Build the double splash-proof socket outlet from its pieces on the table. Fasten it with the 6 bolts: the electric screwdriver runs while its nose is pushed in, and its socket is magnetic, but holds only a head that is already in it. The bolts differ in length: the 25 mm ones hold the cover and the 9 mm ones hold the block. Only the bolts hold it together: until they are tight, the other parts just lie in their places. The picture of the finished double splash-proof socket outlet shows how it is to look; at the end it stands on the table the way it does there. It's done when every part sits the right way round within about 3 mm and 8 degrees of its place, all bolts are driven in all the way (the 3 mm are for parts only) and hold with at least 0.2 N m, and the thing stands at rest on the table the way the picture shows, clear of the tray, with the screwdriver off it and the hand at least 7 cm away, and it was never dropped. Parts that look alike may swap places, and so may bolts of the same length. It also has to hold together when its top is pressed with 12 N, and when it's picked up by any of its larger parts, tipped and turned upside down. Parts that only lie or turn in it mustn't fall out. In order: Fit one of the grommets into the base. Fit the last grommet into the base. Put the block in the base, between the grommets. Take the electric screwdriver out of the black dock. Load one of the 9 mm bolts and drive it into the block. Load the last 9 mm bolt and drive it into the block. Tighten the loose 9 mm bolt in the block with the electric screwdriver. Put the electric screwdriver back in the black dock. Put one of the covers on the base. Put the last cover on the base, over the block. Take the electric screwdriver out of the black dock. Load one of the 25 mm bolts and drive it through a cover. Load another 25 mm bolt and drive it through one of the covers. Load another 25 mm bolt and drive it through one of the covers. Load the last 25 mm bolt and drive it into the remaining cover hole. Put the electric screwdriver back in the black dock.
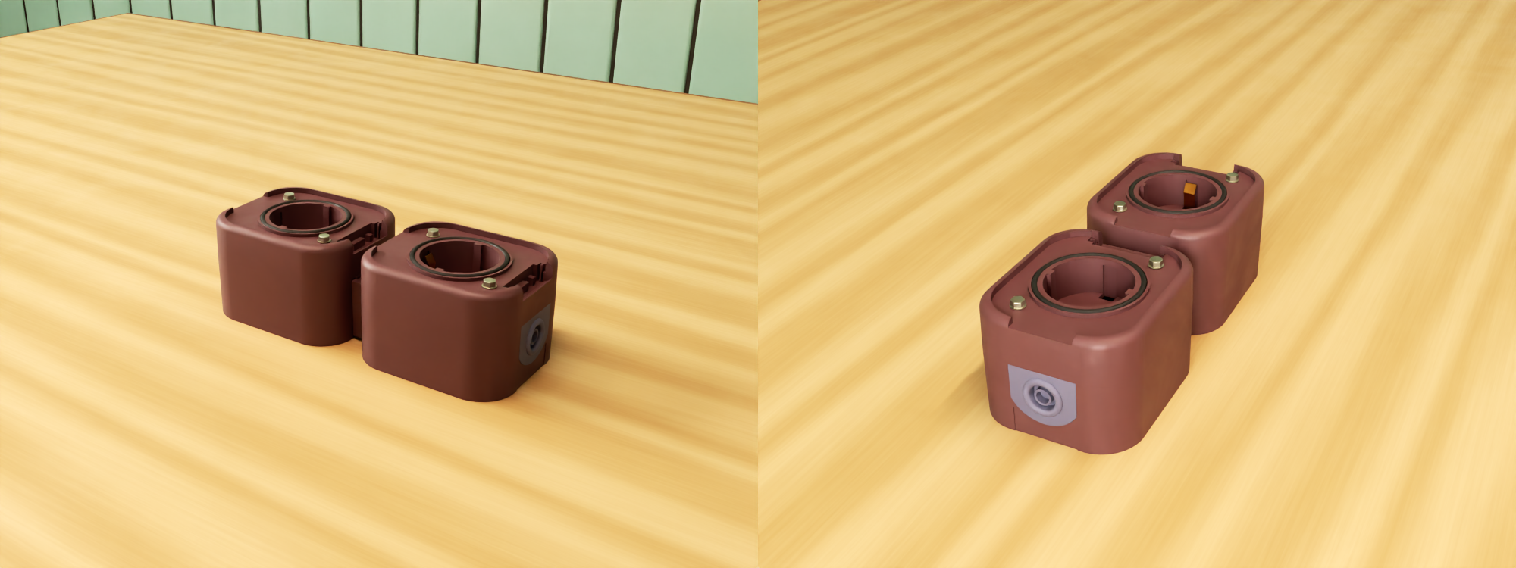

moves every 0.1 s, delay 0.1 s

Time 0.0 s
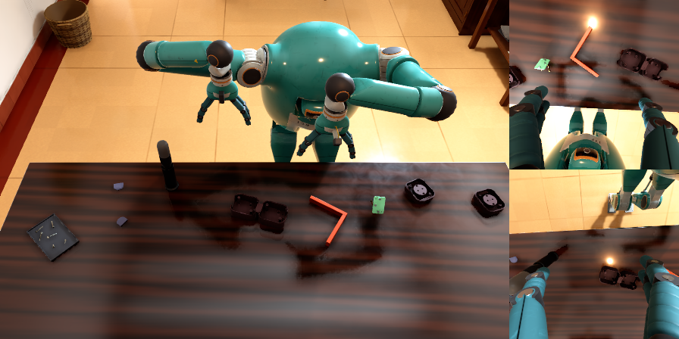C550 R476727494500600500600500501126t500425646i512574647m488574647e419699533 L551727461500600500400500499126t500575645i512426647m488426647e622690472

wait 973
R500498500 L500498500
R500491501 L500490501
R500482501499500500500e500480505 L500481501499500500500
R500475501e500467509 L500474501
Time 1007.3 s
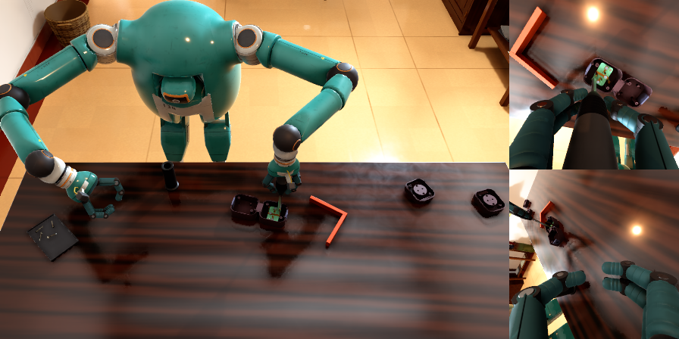C550 R401754432569572495440553440020t500481629i512518631m488518631e319712497 L520757450499600506402501481023t500521645i512483646m488478646e564699507

hold
hold
hold
hold
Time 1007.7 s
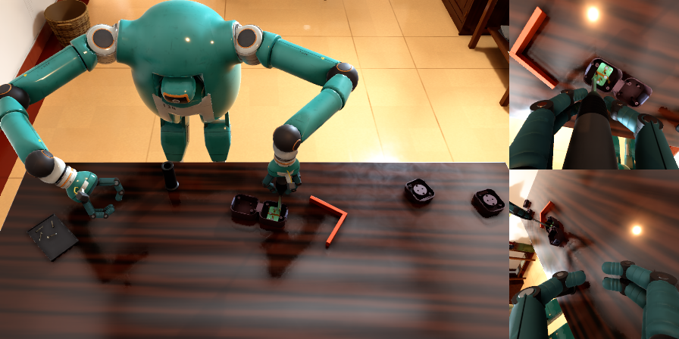C550 R401754432569572495440553440020t500481629i512518631m488518631e319712497 L520757450499600506402501481023t500521645i512483646m488478646e564699507

hold
hold
hold
hold
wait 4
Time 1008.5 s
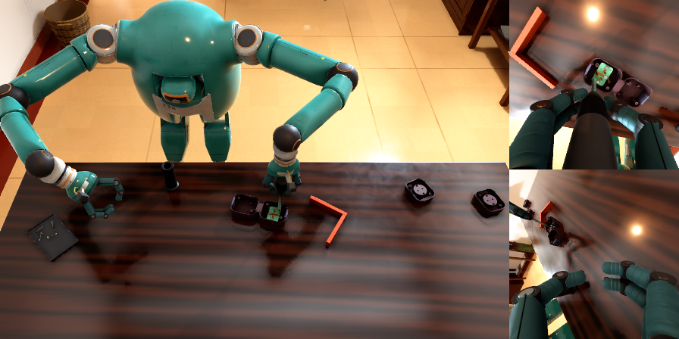C550 R401754432569572495440553440020t500481629i512518631m488518631e319712497 L520757450499600506402501481023t500521645i512483646m488478646e564699507

hold
hold
hold
hold
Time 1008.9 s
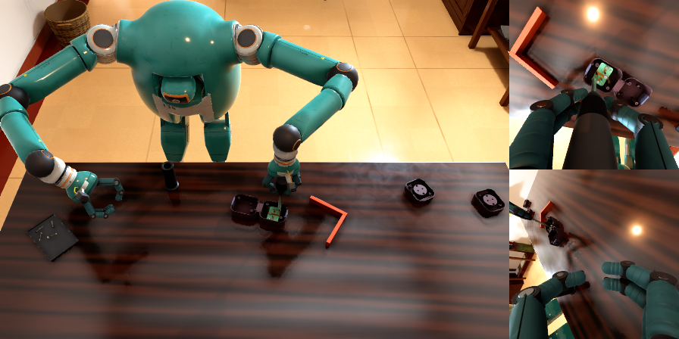C550 R401754432569572495440553440020t500481629i512518631m488518631e319712497 L520757450499600506402501481023t500521645i512483646m488478646e564699507

hold
hold
hold
hold
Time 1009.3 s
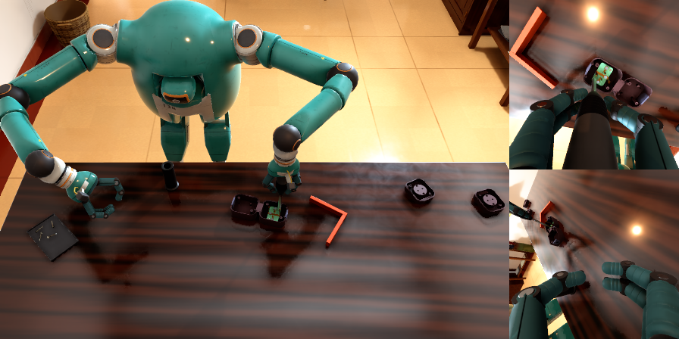C550 R401754432569572495440553440020t500481629i512518631m488518631e319712497 L520757450499600506402501481023t500521645i512483646m488478646e564699507

hold
hold
hold
hold
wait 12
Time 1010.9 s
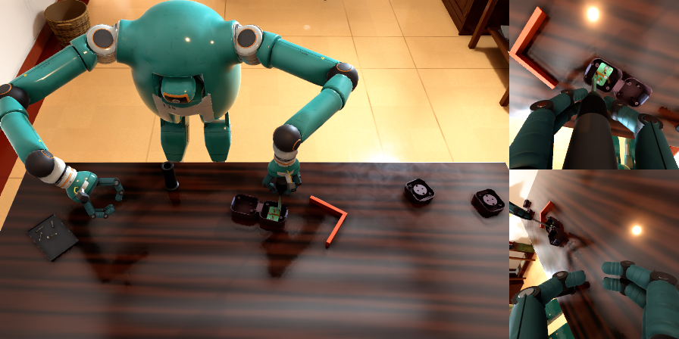C550 R401754432569572495440553440020t500481629i512518631m488518631e319712497 L520757450499600506402501481023t500521645i512483646m488478646e564699507

hold
hold
hold
hold
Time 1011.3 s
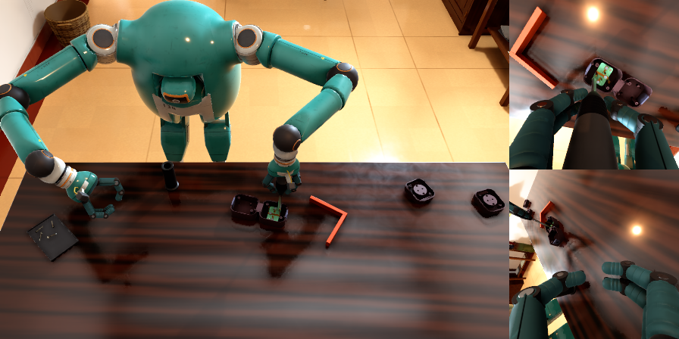C550 R401754432569572495440553440020t500481629i512518631m488518631e319712497 L520757450499600506402501481023t500521645i512483646m488478646e564699507

hold
hold
hold
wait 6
L500500500
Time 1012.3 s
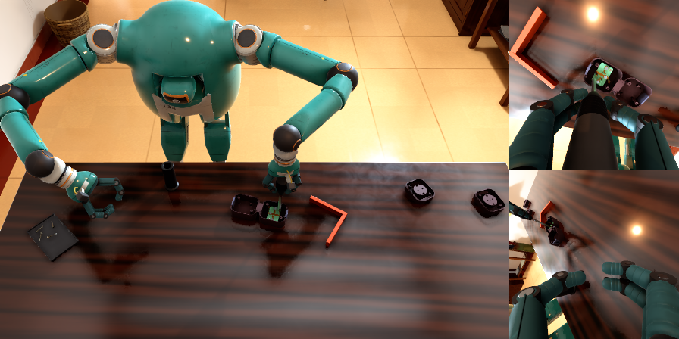C550 R401754432569572495440553440020t500481629i512518631m488518631e319712497 L520757450499600506402501481023t500521645i512483646m488478646e564699507

L500501500t500490497i500508497m500510497
Lt500498500i500501500m500502500
Lt500501500i500499500m500499500
L500500500i500499500m500499500
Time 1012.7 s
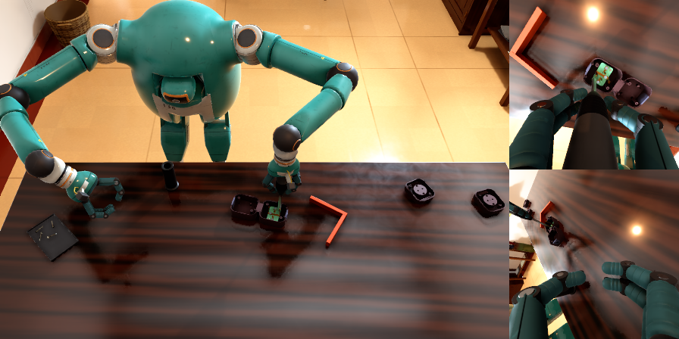C550 R401754432569572495440553440020t500481629i512518631m488518631e319712497 L520757450500600506402501481025t500522646i512482647m488477647e564699507

hold
hold
L500500501
hold
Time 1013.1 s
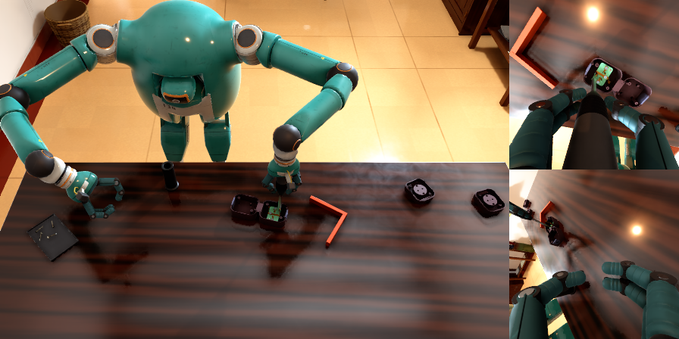C550 R401754432569572495440553440020t500481629i512518631m488518631e319712497 L520757450499600506402501481028t500523645i512481647m488476647e564699507

L500499500
Li500501499m500501499
Lt500499499
hold
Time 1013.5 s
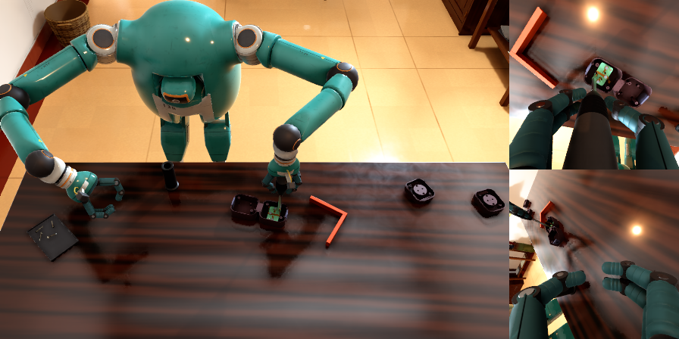C550 R401754432569572495440553440020t500481629i512518631m488518631e319712497 L520757450500600506402501481028t500523645i512481646m488476646e564699507

hold
L500500500m500502500e500514499
Re500497499 Lt500498500i500502500
Lt500500501i500499500m500500501
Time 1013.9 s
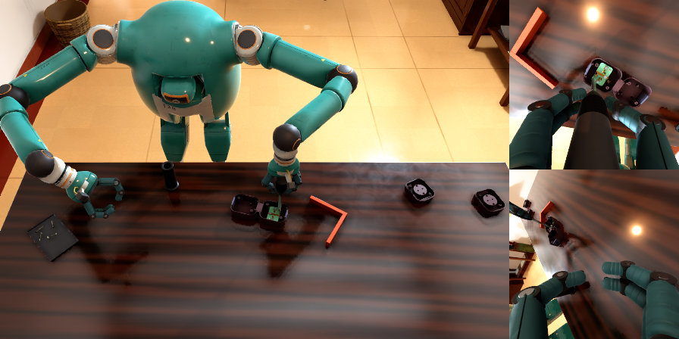C550 R401754432569572495440553440020t500481629i512518631m488518631e319712497 L520757450499600506402500481028t500523645i512481646m488476646e564701507

Lt500498500i500502500m500501500
Lt500495498i500503499m500503499
Lt500497499i500502500m500502499
Li500502500
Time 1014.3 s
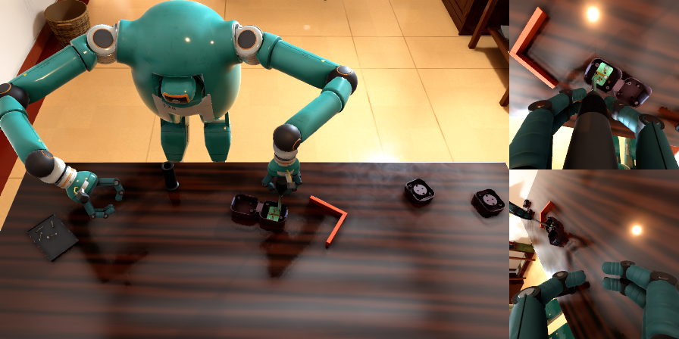C550 R401754432569572495440553440020t500481629i512518631m488518631e319711497 L520757450499600506402501481027t500523645i512481646m488476646e564702507

Lt500499500
Li500501500m500501500
hold
Lt500499500
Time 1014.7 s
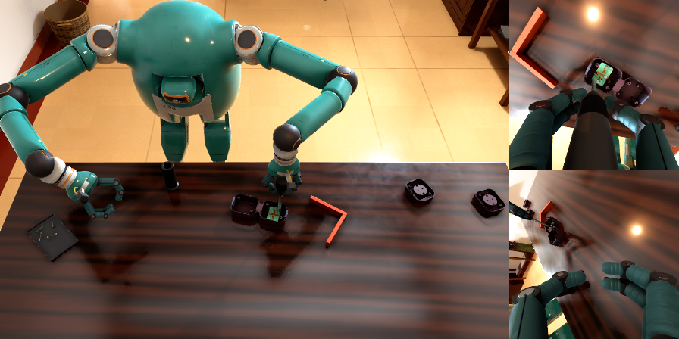C550 R401754432569572495440553440020t500481629i512518631m488518631e319711497 L520757450500600506402501481027t500523645i512481646m488476646e564702507

hold
hold
hold
Lt500499500
hold
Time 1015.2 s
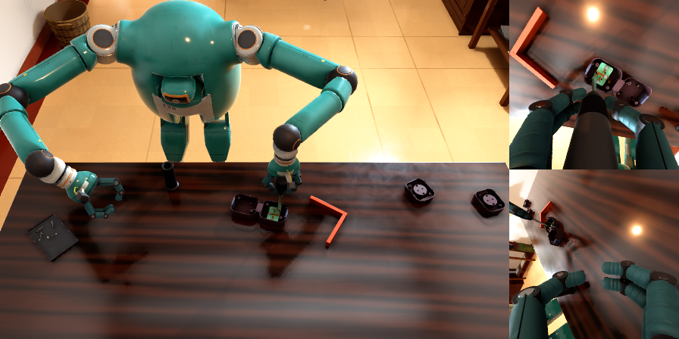C550 R401754432569572495440553440020t500481629i512518631m488518631e319712497 L520757450500600506402501481028t500523645i512481646m488476646e564702507

hold
Li500500501
Li500500501
Li500501500
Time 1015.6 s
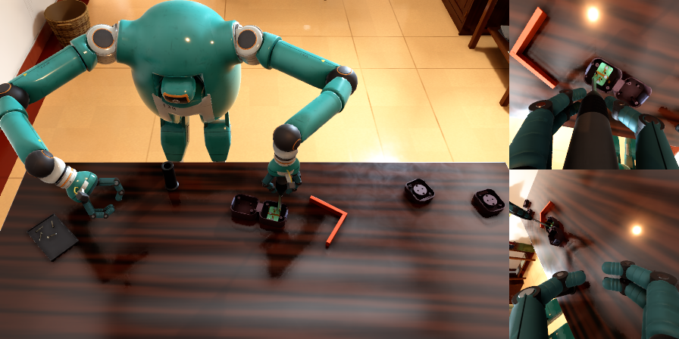C550 R401754432569572495440553440020t500481629i512518631m488518631e319711497 L520757450500600506402501481028t500523646i512481647m488476646e564702507

Li500501499m500500501
hold
hold
Lm500501500
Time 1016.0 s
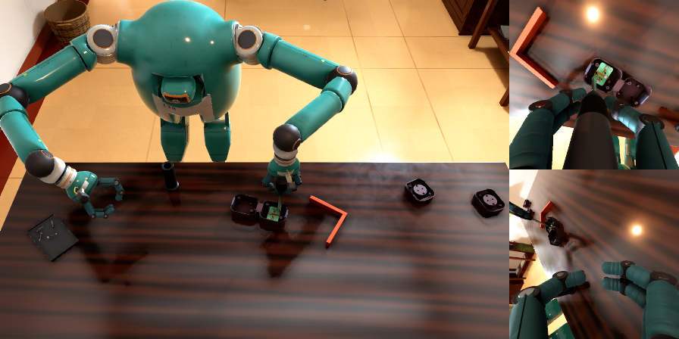C550 R401754432569572495440553440020t500481629i512518631m488518631e319711497 L520757450500600506402501481028t500523646i512481647m488476647e564702507

Lm500501499
hold
hold
hold
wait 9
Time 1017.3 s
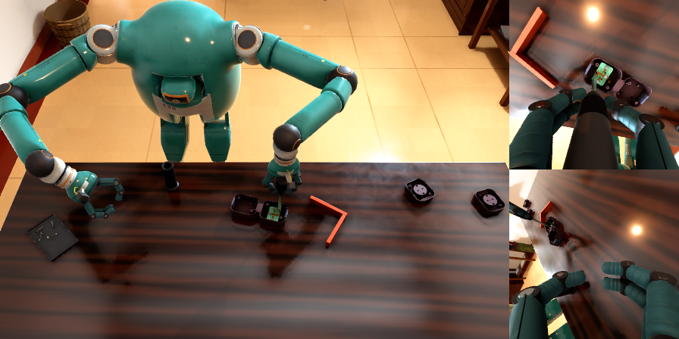C550 R401754432569572495440553440020t500481629i512518631m488518631e319711497 L520757450499600506402501481028t500523646i512481647m488476647e564702507

hold
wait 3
Lt500499500i500501500m500499500
Lt500502500i500498500m500498500
Lt500503500i500497500m500497500
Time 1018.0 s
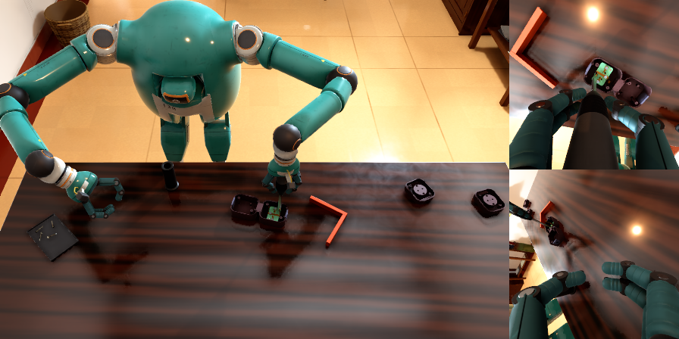C550 R401754432569572495440553440020t500481629i512518631m488518631e319711497 L520757450499600506402501481028t500523646i512481647m488476647e564702507

Lt500505500i500495500m500496500
Lt500505500i500493500m500496500
Lt500503500i500494500m500499500
hold
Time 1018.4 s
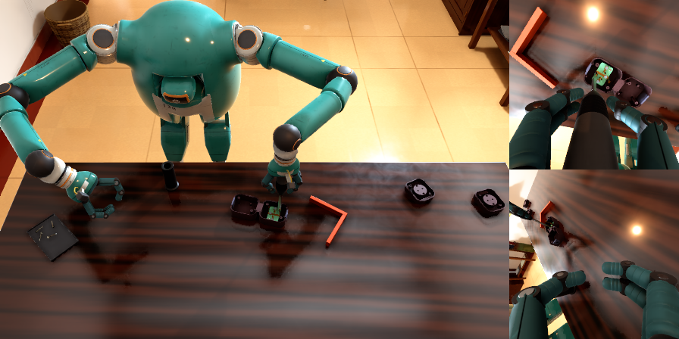C550 R401754432569572495440553440020t500481629i512518631m488518631e319711497 L520757450500600506402501481037t500528646i512476647m488472647e564702507

hold
L500501500501500500500
hold
L501501500501500500500
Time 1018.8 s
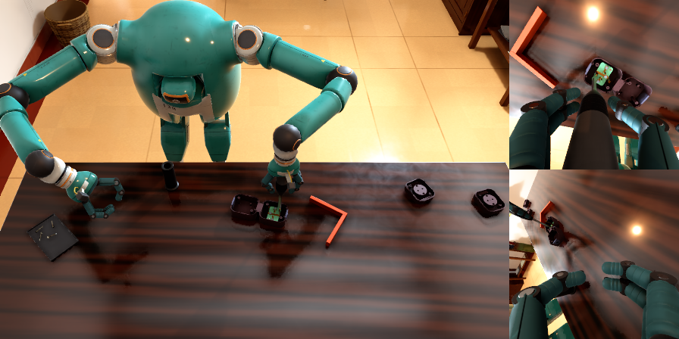C550 R401754432569572495440553440020t500481629i512518631m488518631e319711497 L520757450500600507402501481040t500529646i512472647m488472647e563702507

L501501500502500500500
L501501500502500499500
L501501500
L501502500501500500500
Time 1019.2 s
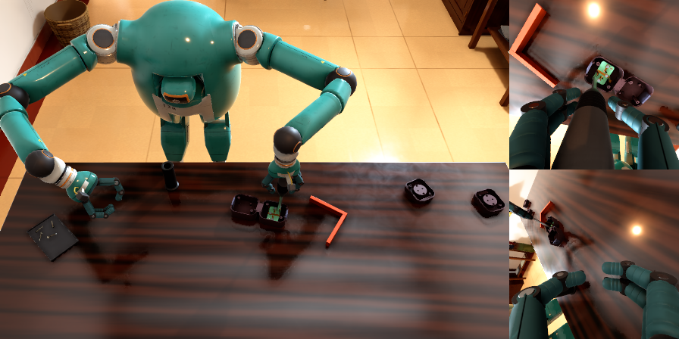C550 R401754432569572495440553440020t500481629i512518631m488518631e319711497 L520757450500600509402502481040t500529646i512472647m488472647e563703506

hold
L500501500501500500500
L500501500t500495500i500505500m500505500
hold
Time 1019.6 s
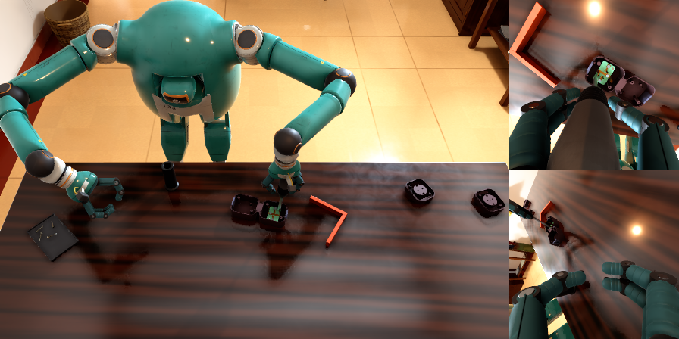C550 R401754432569572495440553440020t500481629i512518631m488518631e319711497 L521758450500599510402502481040t500529646i512472647m488472647e563703506

Lt500495500i500505500m500505500
Lt500496499i500503499m500503499
Lt500492497i500507498m500506498
Lt500499500i500502500m500501500
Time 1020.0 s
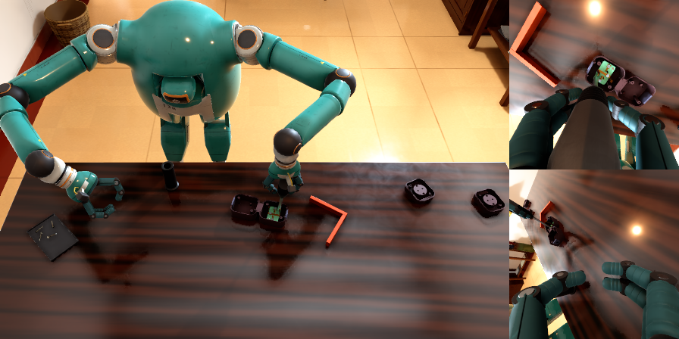C550 R401754432569572495440553440020t500481629i512518631m488518631e319711497 L521758450500599511402502481030t500523646i512476647m488477647e563703506

Lt500501501i500502500
Lt500502501
Li500503499
L500501500i500504499e499515500
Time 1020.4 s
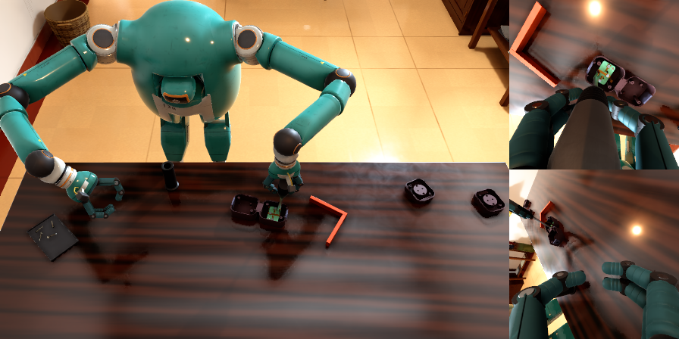C550 R401754432569572495440553440020t500481629i512518631m488518631e319711497 L521758450500599511402502481029t500523646i512476647m488478646e563703506

hold
L500500500
L500498500
L500497501i500504499
